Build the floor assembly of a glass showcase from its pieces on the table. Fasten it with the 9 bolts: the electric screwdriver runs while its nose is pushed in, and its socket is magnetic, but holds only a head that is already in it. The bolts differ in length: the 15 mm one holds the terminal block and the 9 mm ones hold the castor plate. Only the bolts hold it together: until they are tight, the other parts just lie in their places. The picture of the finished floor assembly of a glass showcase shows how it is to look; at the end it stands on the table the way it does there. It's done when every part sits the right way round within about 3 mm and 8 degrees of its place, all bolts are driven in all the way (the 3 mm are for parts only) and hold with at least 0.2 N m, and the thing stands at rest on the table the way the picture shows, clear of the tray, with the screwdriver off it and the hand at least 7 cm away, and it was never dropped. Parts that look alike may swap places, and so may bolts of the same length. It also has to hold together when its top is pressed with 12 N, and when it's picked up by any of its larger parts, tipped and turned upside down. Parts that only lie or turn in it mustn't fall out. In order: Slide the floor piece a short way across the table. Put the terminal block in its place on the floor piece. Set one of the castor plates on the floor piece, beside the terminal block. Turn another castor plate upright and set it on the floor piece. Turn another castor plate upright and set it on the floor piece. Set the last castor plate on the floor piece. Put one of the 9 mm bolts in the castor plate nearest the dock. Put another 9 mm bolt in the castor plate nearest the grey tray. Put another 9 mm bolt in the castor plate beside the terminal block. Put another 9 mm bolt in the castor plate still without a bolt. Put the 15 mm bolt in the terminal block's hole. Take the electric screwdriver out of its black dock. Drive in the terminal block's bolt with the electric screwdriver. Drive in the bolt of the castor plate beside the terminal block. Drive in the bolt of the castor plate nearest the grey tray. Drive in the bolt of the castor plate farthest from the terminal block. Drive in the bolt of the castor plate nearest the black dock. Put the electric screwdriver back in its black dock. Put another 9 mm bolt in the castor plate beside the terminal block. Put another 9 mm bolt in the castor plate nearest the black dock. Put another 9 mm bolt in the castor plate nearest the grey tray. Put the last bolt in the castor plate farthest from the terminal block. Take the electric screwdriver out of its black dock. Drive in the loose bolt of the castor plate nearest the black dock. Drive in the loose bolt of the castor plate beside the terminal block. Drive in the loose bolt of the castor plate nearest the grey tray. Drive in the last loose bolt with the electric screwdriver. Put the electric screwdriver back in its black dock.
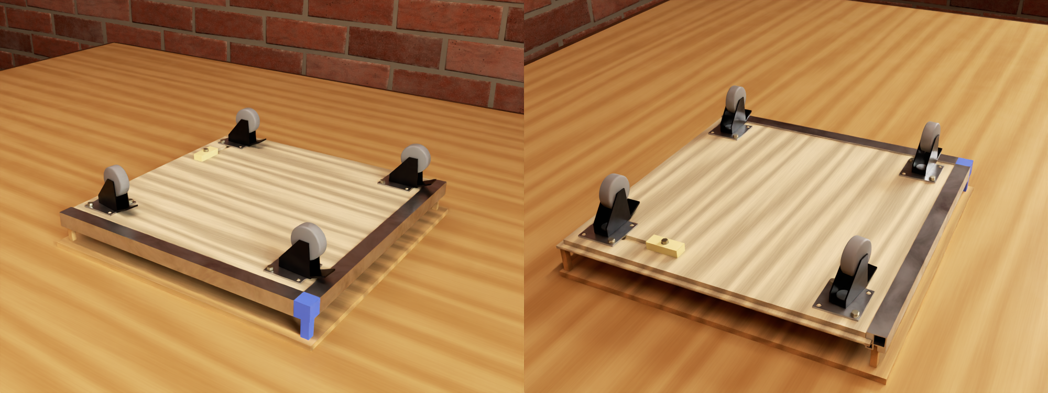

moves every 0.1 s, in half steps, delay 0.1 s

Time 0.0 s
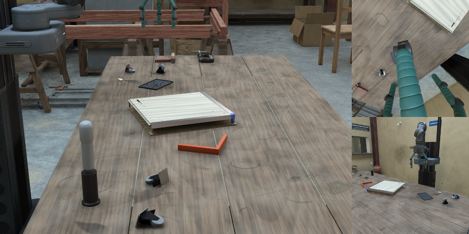C520 R480602808499600500501500400128e431506782

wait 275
R507502498500498500500
R519504495501496498500
R536508491505492497500
R552512483507486495500
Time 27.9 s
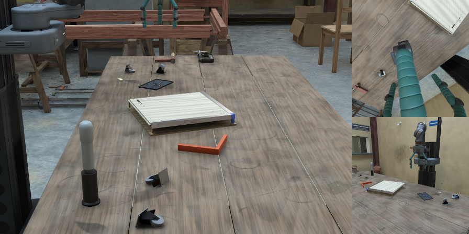C520 R481602807500600501503501400128e433507782

R569516476506484492500e543518466
R579520469509480489500
R591524458510478488500
R599526449510476485500e556530440
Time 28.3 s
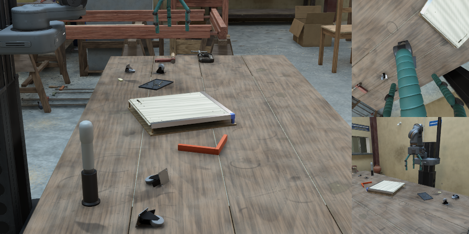C520 R496606802505600506516505401128e442511776

R605528438510474482500
R607528425509472479500e552538424
R605528415506472477500e547542414
R599530407503472474500
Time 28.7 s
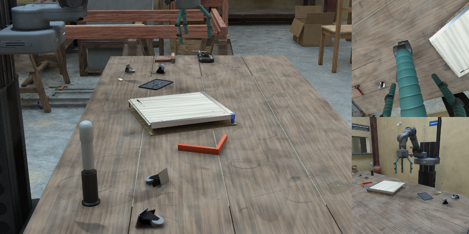C520 R518612789514598514536508407128e455519762

R594530401501472473500e532544410
R583530398500474472500e523548405
R573528394499476473500e514546410
R562524396496478473500e507546415
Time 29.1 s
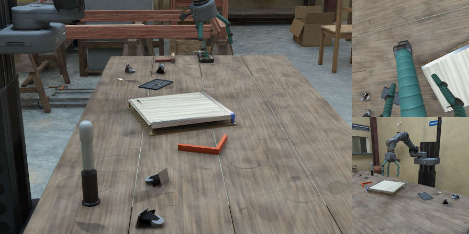C520 R538619768529594519556500417128e462530744

R551522402493482477500
R540522409492484478500e496538432
R533518418492486481500
R521516430493490484500e489532447
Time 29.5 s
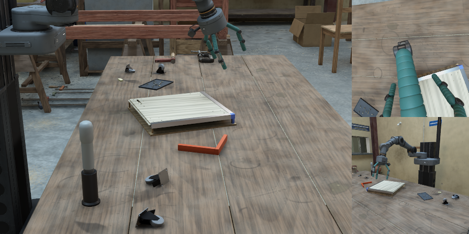C520 R550625746541589520566485427128e464539727

R516512446493492487500
R509508464496494489500
R505504481
hold
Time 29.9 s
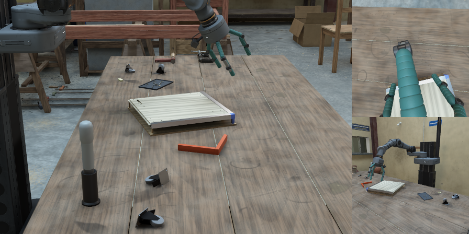C520 R554627734549585519569475432128e462544718

hold
hold
hold
R501500498500500500482
R501504498
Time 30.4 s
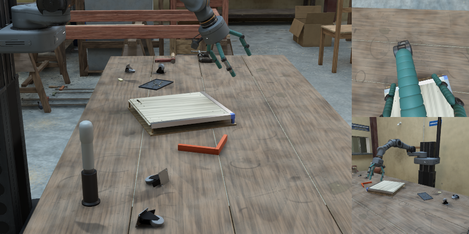C520 R554627733549585519569475432128e462545718

R498508499
R498516499
R498522499
R501532498
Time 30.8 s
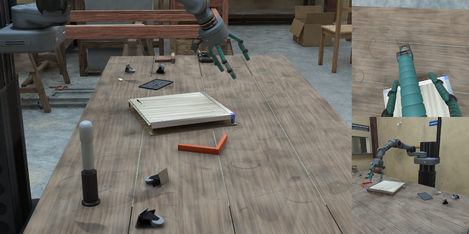C520 R554630733549585519569475432110e462546717

R501542498
R501550498499500502500
R500552500
R499556502
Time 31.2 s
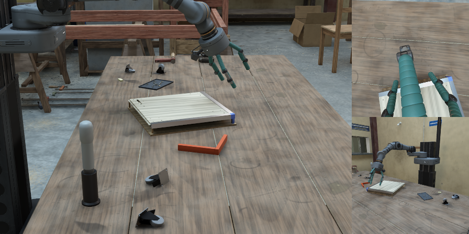C520 R554638732549585518569475432110e464552718

R498558499
R498556499
R500554500
R497548500
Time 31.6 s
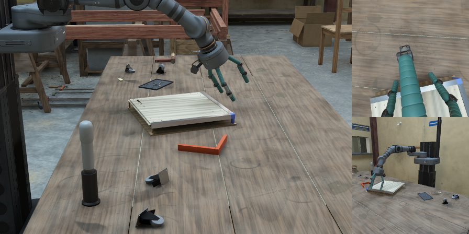C520 R554652732549585518569475432110e465561718

R491542498
R484530495
R481520492
R475512493497500503500
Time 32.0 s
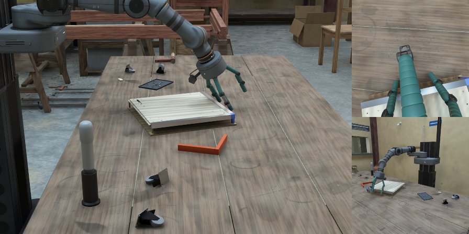C520 R552660732549585518569475432110e465567717

R471508492496500507500
R463508488496500512500
R453510482496500515500
R448510481497500516500
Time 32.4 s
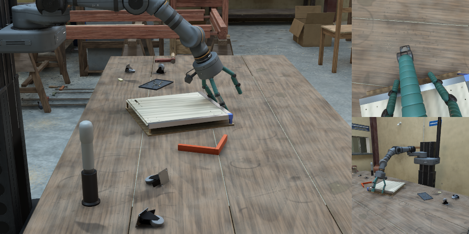C520 R546661730544588516571476433109e464564717

R451510484496500517500
R453510482495502519500
R451510484495502519500
R450510482495500519500
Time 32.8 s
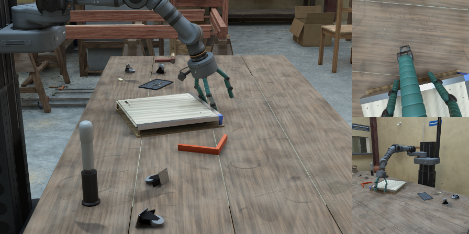C520 R537663727534593512573482434109e464559717

R453510482493500518500
R458508482495502516500
R461506484495500516506
R469498488496500515500
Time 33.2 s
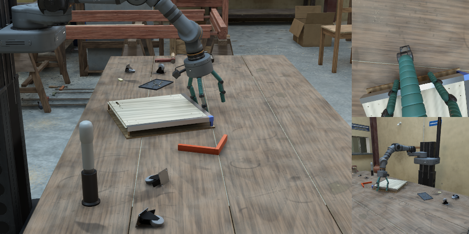C520 R528664724522597508575488435109e465556717

R479488491497502510500
R485472493498502506500
R493454496499500504500
R498434499
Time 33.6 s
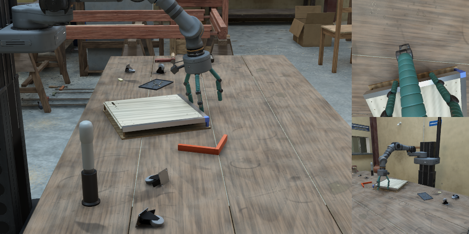C520 R525660723516598506575492435115e465553718

R502426501
R502430501
R503440500
R503454500
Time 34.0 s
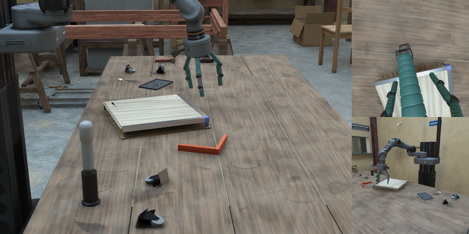C520 R525645723516598506576492435116e463543718

R500468500
R499484502
hold
hold
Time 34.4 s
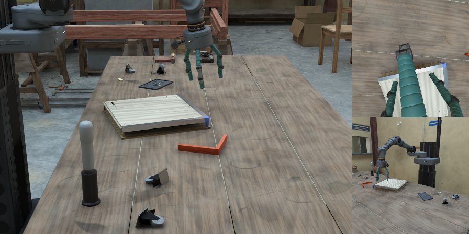C520 R525639723516599506576492435116e461538718

R500500500
hold
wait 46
R500500500500500500460
R496500505500500500460
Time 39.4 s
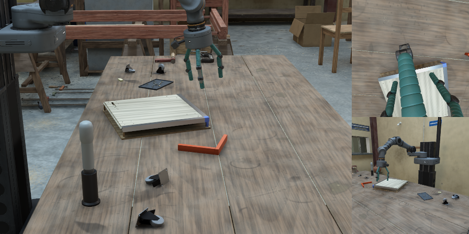C520 R525639723516599506576492435116e461538718

R491498514500500500460
R481498526499500502460
R473498540499498502461
R461498554499498502500e479482526
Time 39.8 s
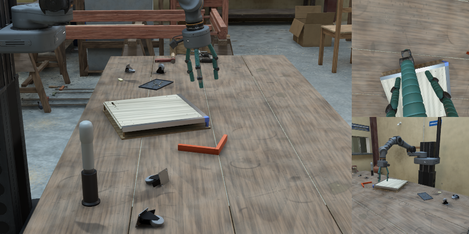C520 R523638726515599506576492435086e460536720

R453498565499498504500
R445500574499498504500
R446502579499496504500
R444504578
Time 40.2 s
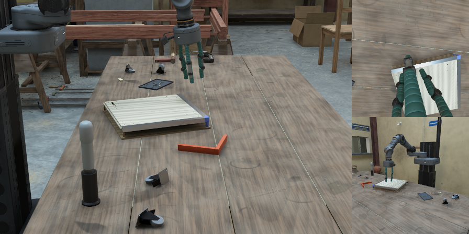C520 R513638739513599505577493436056e455531727

R441504576499498504500
R442504574499496504500
R444504575499496504500
R444502578499496504500
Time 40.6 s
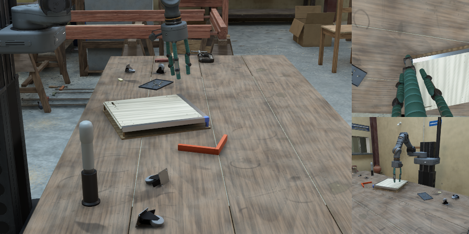C520 R500639756511599504578494438056e450527738

R441500579
R440500580499498504500
R440500580499496504500
R440502580499496504500
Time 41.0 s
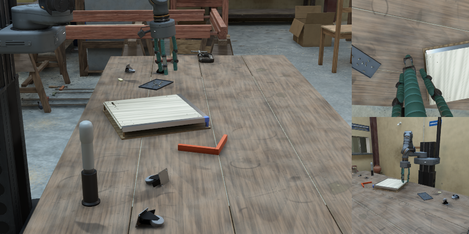C520 R489639771509600503580495440056e445524749

R441502579499496504500e474502551
R441502579
R443502580499498504500
R443502580499496504500
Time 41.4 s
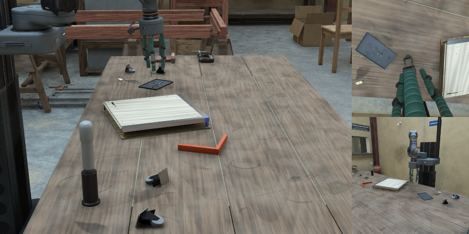C520 R474640791507600502581496442056e439524761

R444504578499496504500
R444502578499496504500
R446502579
R446502579500498503500
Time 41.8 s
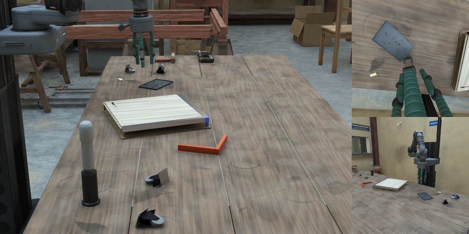C520 R463640806504600501583497444056e434525774

R444502578499496504500
R442502577
R442502577500496503500
R446506572500496503500e474524548
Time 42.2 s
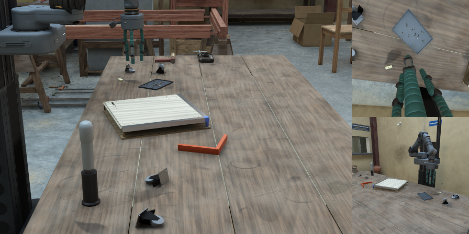C520 R449641826501600500584499446056e428527787

R453514565500498503500
R462526549
R473538537500498503500
R484550523
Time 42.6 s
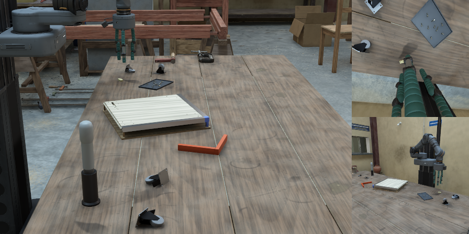C520 R438644840500600499585500447056e423533797

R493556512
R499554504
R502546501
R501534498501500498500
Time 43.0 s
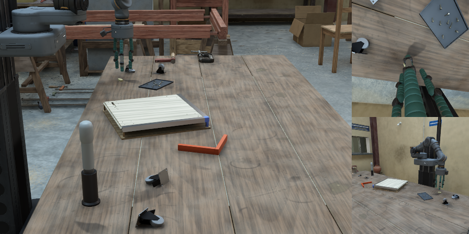C520 R436655843498600499586501448056e423542803

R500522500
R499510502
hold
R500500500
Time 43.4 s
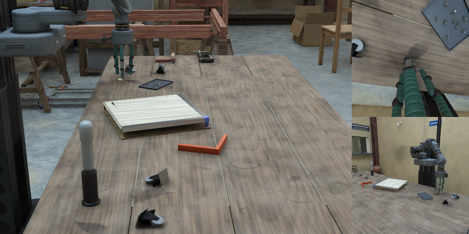C520 R436661843499600499585500448056e423545805

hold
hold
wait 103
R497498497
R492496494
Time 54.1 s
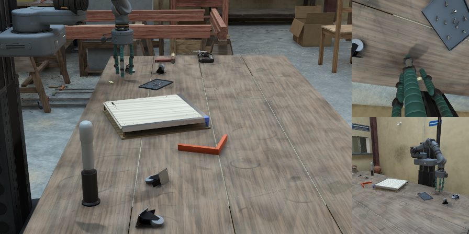C520 R436661843499600499585500448056e423545805

R487498487
R481498482
R475498477
R470500473
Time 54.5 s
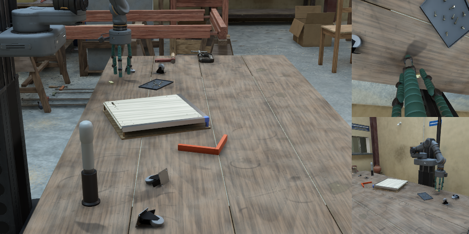C520 R433660841499600499585500448056e422543803

R473502473
R476502478
R483502483
R489502488
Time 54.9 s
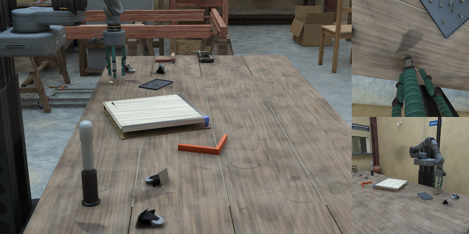C520 R428661835500600500585500448056e418541800

R494500495
hold
hold
hold
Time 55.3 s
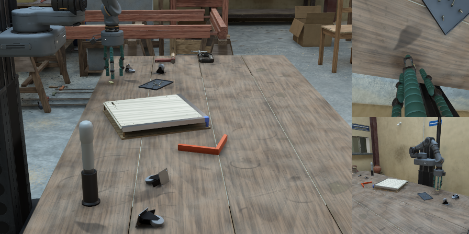C520 R426661834499600499585500448056e417540799

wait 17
R500504500
R500508500
R500514500
R500520500
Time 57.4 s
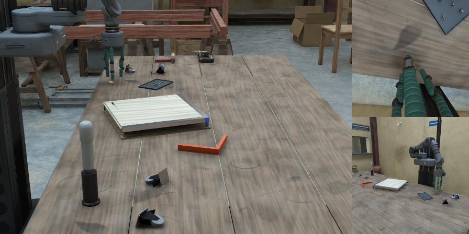C520 R426661834499600499585500448056e417541799

R500522500
R499520502
R500516500
R500512500
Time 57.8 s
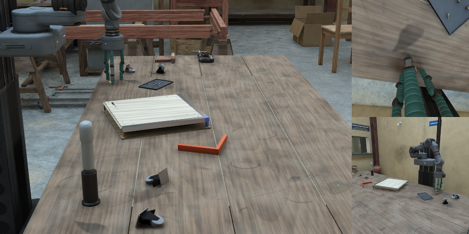C520 R426666834499600499585500448056e418544801

R502506501
hold
hold
R500500500500500500473
